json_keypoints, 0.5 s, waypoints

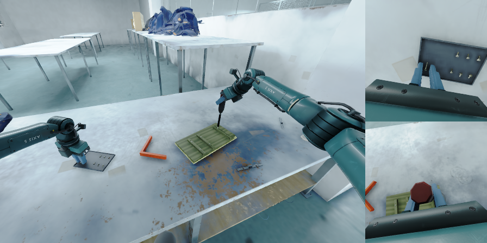R 740 -273 960, 57 31 -76, 48 -88 0, 30. L 578 410 778, 6 9 -99, -35 -93 -11, 18. Base. Camera 117 -9 1285, 82 -8 -57, -10 -99 0
{"right": {"points": [672.1, -310.1, 1051.8, 728.7, -251.4, 960.3, 752.3, -294.9, 960.4]}, "left": {"points": [570.8, 399.2, 897.5, 571.5, 392.6, 776.2, 584.7, 428.0, 780.3]}, "base": [0.0, 0.0, 0.000]}

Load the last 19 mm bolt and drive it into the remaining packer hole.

{"right": {"points": [671.6, -310.4, 1052.6, 735.3, -264.3, 961.4, 744.9, -282.1, 961.4]}, "left": {"points": [572.2, 400.8, 903.7, 573.5, 395.8, 782.8, 584.3, 425.0, 785.8]}, "base": [0.0, -0.2, 0.000]}
